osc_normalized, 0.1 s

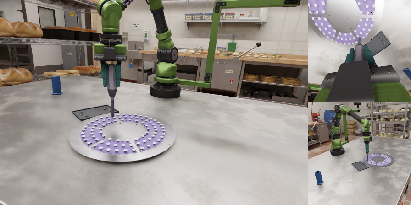R 435 -40 134, 0 1 -100, 48 -88 -1, 30. Camera 933 319 263, -88 -36 -30, -39 92 5

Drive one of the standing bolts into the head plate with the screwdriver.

[0.000, 0.000, 0.000, 0.000, 0.000, 0.000, 1.00]
